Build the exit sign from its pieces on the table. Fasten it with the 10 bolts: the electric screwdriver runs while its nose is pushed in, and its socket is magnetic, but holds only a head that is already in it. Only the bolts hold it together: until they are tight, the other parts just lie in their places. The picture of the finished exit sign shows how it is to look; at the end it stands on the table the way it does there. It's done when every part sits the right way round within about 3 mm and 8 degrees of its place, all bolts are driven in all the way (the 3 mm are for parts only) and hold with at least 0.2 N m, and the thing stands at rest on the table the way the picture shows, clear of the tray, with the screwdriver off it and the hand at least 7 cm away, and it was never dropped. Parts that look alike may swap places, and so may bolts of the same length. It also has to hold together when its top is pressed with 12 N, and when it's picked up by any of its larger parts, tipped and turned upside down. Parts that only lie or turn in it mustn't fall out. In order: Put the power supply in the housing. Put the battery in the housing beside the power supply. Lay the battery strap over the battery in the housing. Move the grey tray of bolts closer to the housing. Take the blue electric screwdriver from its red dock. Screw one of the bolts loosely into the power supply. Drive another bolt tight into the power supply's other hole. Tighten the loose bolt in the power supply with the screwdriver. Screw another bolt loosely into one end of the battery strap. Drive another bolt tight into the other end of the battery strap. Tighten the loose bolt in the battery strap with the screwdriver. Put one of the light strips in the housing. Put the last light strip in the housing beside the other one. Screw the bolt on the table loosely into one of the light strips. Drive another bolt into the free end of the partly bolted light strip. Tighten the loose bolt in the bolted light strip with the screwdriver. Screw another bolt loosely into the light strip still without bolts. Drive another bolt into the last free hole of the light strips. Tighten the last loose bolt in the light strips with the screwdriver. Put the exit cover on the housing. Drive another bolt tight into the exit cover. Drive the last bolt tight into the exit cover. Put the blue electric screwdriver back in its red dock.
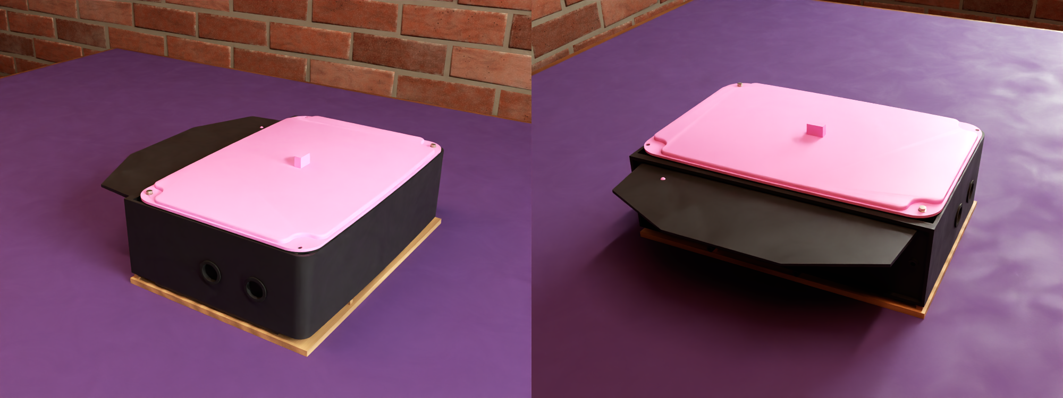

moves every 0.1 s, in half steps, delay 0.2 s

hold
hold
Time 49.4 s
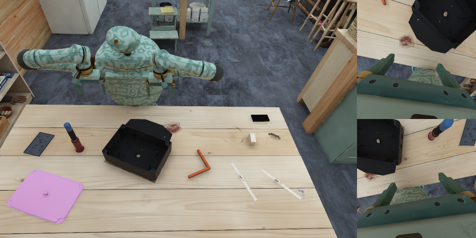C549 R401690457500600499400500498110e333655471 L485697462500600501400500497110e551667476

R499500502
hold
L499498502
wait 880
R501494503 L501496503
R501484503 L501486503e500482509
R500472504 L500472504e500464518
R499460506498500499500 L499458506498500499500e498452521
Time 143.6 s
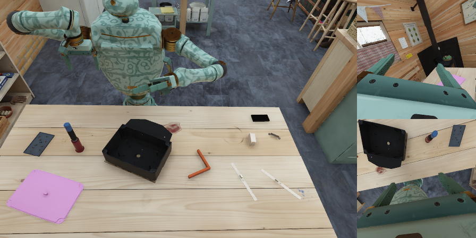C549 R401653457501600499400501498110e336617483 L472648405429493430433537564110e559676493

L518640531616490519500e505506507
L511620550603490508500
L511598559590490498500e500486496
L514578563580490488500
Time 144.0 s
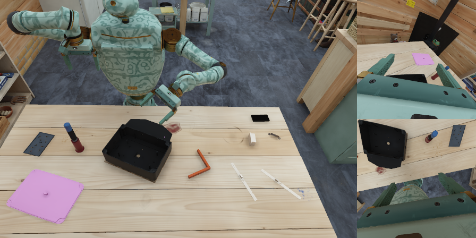C549 R401653457501600499400501498110e336617483 L477683412433547443426463557110e561678496

L518562562568490480500
L527548558559490475500e495474484
L535536555550490471500
L541526549543490468500
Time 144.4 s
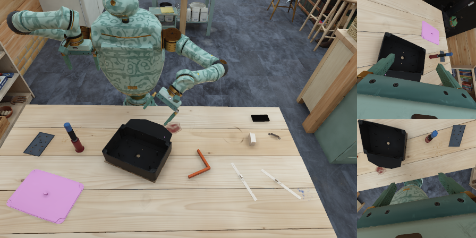C549 R401653457501600499400500498110e336617483 L481695424443575466418452531110e560673494

L544516542536490468500e495470484
L544508537529490468500
L544502533524490469500
L545496527520490472500e494476490
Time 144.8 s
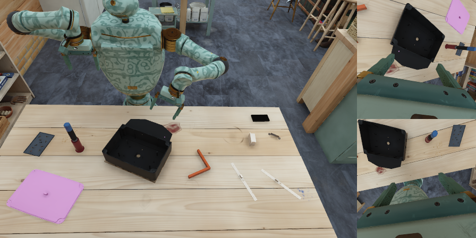C549 R401654457501600499400500498110e336617483 L490700434465593486407466512110e560667491

L543494521516490472500
L539494517512492475500
L533492514509494478500e496482494
L530490511507494481500
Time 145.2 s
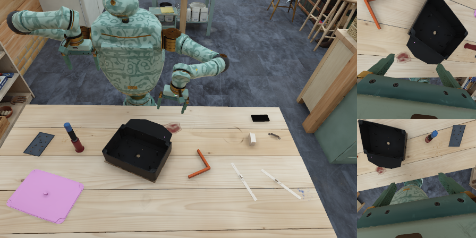C549 R401653457501600499400500498110e336617483 L500699440484599496401484502110e559662490

L525490508505496485500
L520490505504496487500e497490496
L513494504503498490500
L507496504501498494500
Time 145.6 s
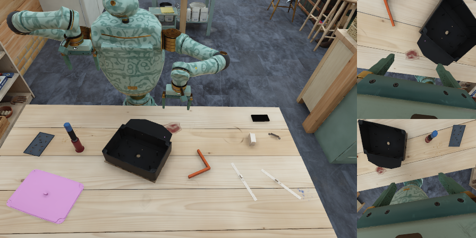C549 R401653457501600499400501498110e336617483 L506697442497600501400497497110e558659489

L505498503
hold
hold
hold
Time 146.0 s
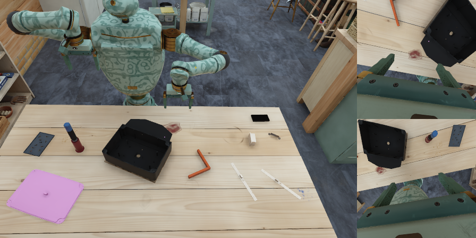C549 R401653457501600499400501498110e336617483 L507697442499600501400499497110e558658489

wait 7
R502500501
R505502503501502498500
R510504503503504495500
R516504503503504490500e498504499
R522506504504506487500
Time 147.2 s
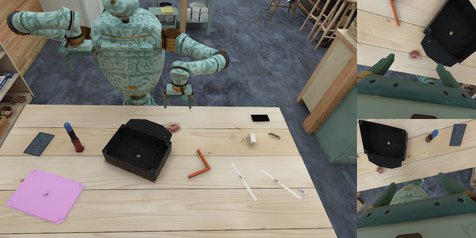C549 R403654457503600500400503500110e336618482 L507697442499600501400499497110e558658489

R528508507505508485500e497508496
R534508508507510481500e496508498
R540508509511512477500e495512496
R547506512513516473500e493514492
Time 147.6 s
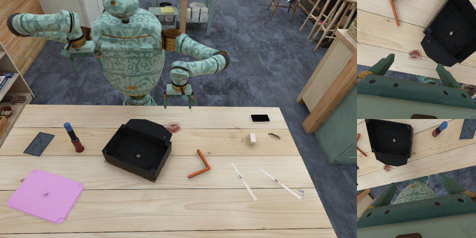C549 R408656458514599503401514506110e336619482 L507697442499600501400499497110e558659489

R553502515517520470500e493516492
R560496518521524466500e493520492
R564492520527528462500e491522491
R568482520535532461500e491522491
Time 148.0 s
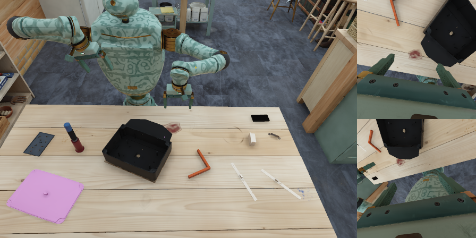C549 R420656461536592511409533523110e335622480 L507697442499600501400499497110e558659489

R571472519540536459500e494524490
R570462517547540459500e491528491
R569450509557544457500e488528492
R564440500566546457500
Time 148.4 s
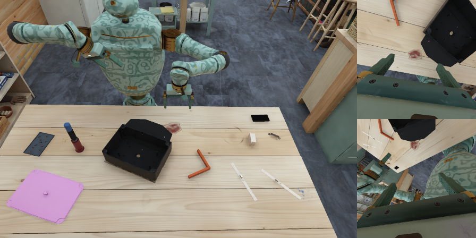C549 R437649465569568523436544562110e334627478 L507697442499600501400499497110e558659489

R558432491573548456500e489532490
R548428475581550457500
R537426456590552457500
R524432438599552457500e489534495
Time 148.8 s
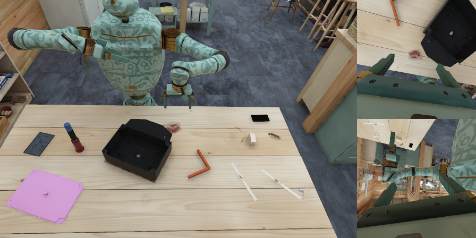C549 R448636462592534521471518594110e332633476 L507697442499600501400499497110e558658490

R508440419605552458500
R494456403607550459500
R480478392612550459500 L499498502
R466504383614550458500
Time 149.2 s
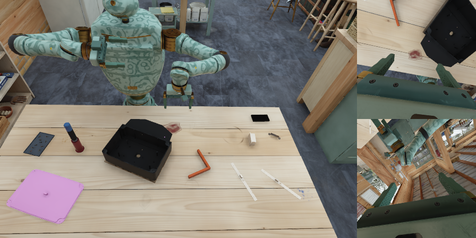C549 R450623441599493489504439579110e330639475 L507697442499600501400499497110e558658489

R454532381615552456500
R444558388614552458500
R435586397611554461500e491532500
R426608415608556462500
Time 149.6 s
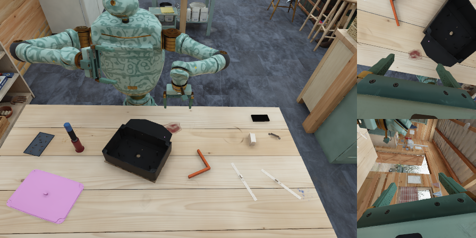C549 R439633416583492444493400504110e328647474 L507697442499600501400499497110e558658489

R420628436604558464500
R416642458599560471500
R414644480593562474500
R411640503588564479500e492524503
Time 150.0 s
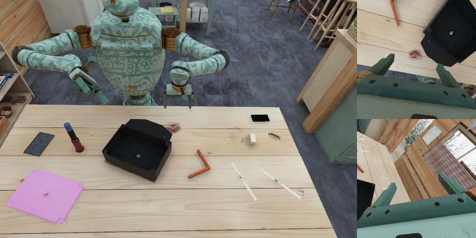C549 R423657404558522422461423449110e326654475 L507697442499600501400499497110e558658490

R407626521581564484500e492522503
R405608534575562488500e490514506
R411582541566558492500e491506509
R419558547560552496500e491500509
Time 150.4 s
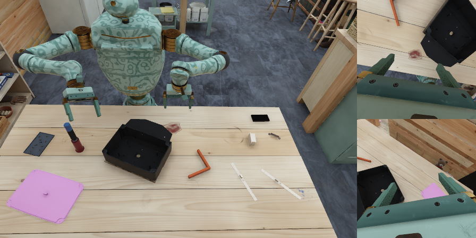C549 R401687409525568431421472445110e323659476 L507697442499600501400499497110e558659489

R427542549555546496500e491498509
R435532551550542498500e491500509
R443522552545538500500e491498509
R450514551540532500500e491498509
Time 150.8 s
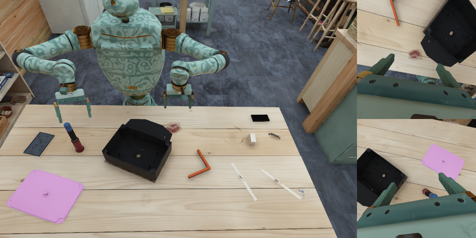C549 R388695419510588453407491465110e321659479 L507697442499600501400499497110e558658489

R456508548536526500500e492498507
R463502544533524501500e493498505
R468498542529520501500e495498506
R473496536524516501500e495498506
